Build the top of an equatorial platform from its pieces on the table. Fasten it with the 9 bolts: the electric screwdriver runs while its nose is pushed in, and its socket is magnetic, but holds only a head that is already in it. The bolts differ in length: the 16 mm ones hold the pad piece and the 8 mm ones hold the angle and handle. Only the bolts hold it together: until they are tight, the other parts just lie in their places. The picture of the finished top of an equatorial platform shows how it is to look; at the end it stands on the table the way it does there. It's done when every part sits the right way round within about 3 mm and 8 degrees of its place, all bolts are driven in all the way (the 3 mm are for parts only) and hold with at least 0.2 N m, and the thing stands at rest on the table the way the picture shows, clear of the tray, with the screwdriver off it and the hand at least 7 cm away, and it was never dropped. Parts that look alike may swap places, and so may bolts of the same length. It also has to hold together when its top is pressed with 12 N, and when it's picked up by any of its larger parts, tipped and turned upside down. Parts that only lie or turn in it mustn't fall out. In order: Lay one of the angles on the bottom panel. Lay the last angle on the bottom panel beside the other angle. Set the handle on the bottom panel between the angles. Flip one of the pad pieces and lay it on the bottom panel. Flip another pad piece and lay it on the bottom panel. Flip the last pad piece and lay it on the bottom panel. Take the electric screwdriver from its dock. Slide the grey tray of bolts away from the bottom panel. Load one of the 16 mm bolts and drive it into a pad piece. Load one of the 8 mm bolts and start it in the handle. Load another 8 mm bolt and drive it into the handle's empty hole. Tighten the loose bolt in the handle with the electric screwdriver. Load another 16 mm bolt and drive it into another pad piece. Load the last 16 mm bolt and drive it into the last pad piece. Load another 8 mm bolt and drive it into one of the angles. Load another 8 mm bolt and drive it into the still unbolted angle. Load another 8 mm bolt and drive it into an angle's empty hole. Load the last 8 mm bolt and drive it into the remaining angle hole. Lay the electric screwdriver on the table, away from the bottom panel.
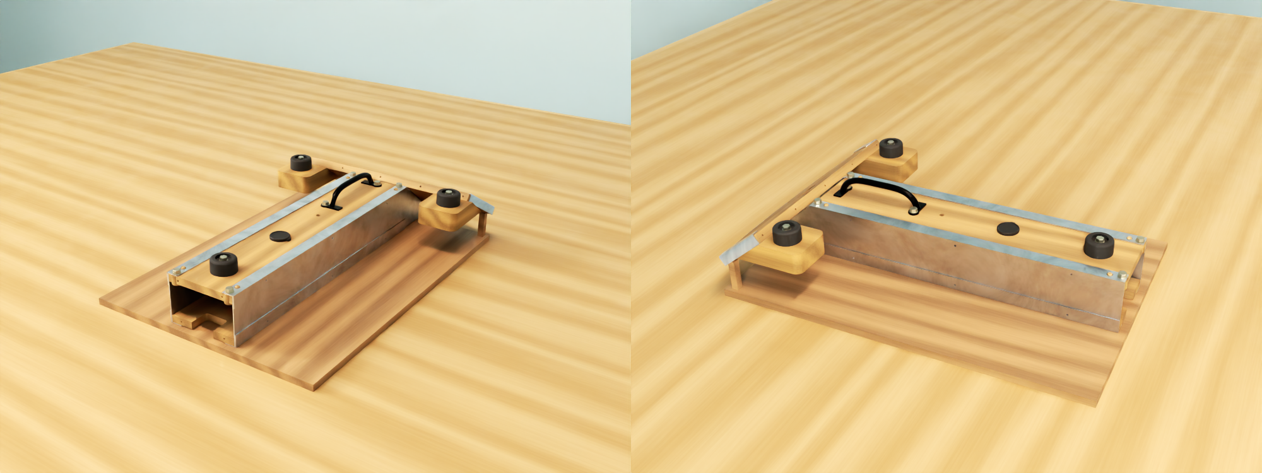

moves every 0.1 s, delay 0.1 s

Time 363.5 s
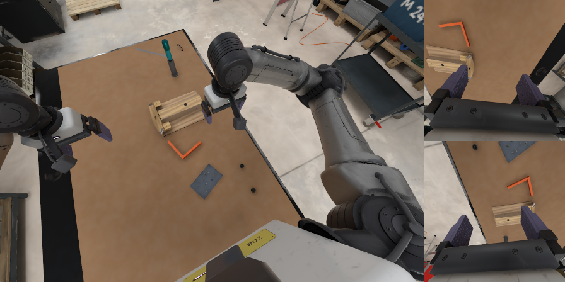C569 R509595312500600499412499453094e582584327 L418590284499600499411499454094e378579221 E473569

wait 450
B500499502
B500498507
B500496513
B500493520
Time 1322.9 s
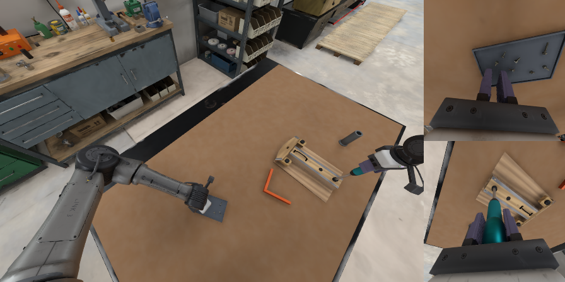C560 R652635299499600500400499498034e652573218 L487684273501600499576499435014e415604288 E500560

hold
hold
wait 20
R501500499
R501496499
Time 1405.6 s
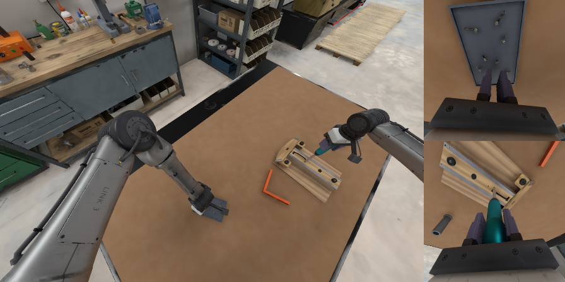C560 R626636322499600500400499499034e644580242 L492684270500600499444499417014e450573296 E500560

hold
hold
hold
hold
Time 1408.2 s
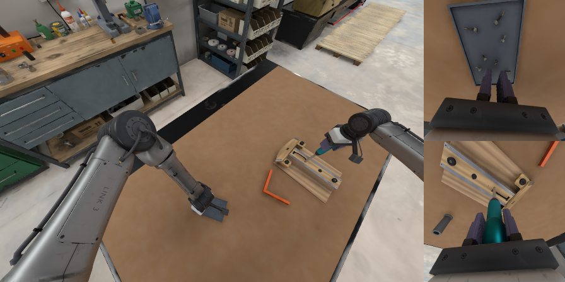C560 R626636322499600501400499499034e644580241 L492684269500600499444499417014e450573296 E500560

R500497499
R501495500
R501492500
R500490500
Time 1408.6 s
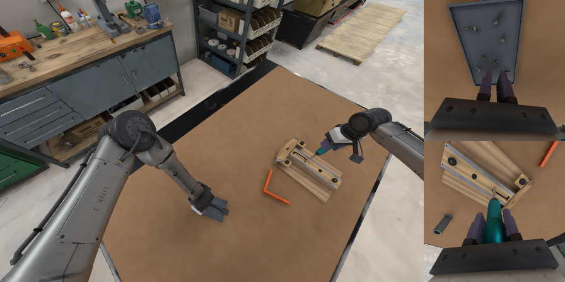C560 R626634321499600500400499499034e644579241 L492684269500600499444499417014e450573297 E500560

R499488500
R499486500
R500487500
R501491500
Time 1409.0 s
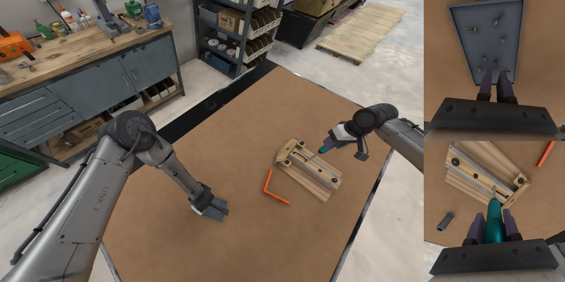C560 R626629321500600500400500499034e644578241 L492684269500600499444499417014e450573297 E500560

hold
R500498501
hold
hold
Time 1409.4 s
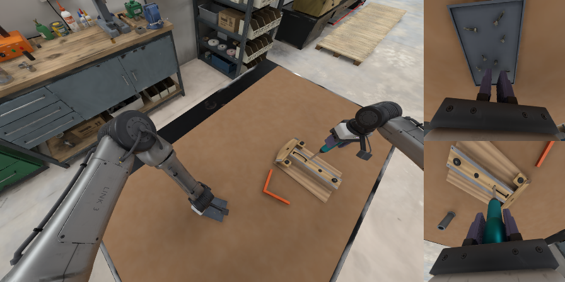C560 R626628321500600500400500499034e645578241 L492684269500600499444499417014e450573297 E500560

R500499500
hold
hold
R500499500
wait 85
R499499501
R496499503
R492500507
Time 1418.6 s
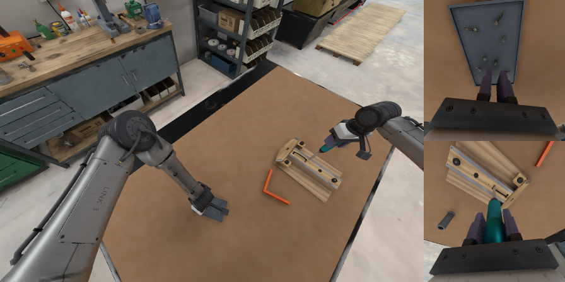C560 R625628321500600500400500499034e644578241 L492684269500600499444499417014e450573297 E500560

R488500512
R485500515
R483501515501500500500
R484503513
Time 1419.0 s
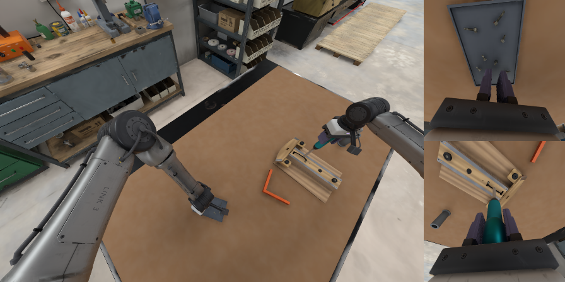C560 R620629327499600500400499499034e642579246 L492684269500600499444499417014e450573297 E500560

R489505508
R494507505
R497508502
R499508501
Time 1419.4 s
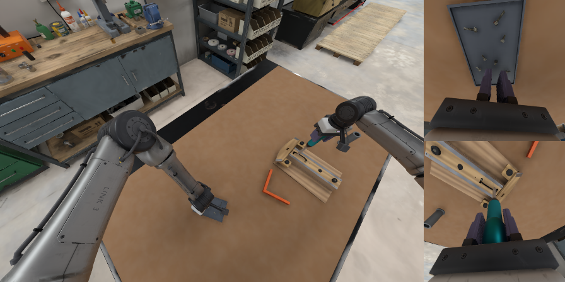C560 R615631330499600501400499499034e639581250 L492684269500600499444499417014e450573297 E500560

R501505501
hold
R502499502
R502499502
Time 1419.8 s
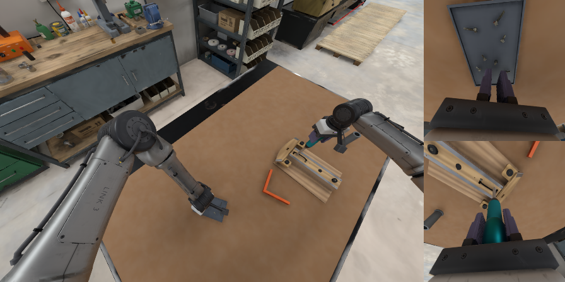C560 R615634330499600501400499499034e639582251 L492684269500600499444499417014e450573297 E500560

R502499501
R502498501
R501498500
R499497499
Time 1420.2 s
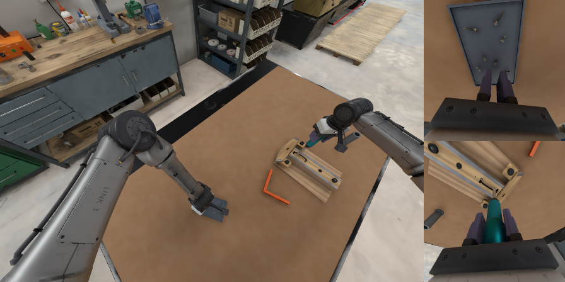C560 R616633331499600501400499499034e639582251 L492684269500600499444499417014e450573297 E500560

R499494499
R500490500
R500489500
R500491500
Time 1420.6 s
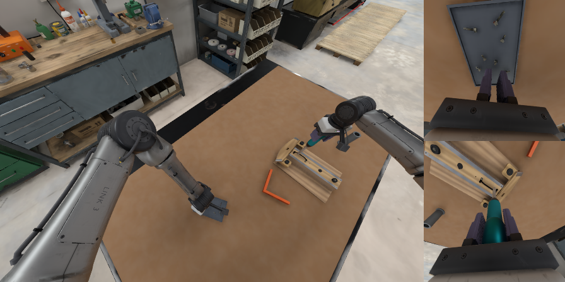C560 R616631330499600501400499499034e639581251 L492684269500600499444499417014e450573297 E500560

hold
R500498500
Re501496501
hold
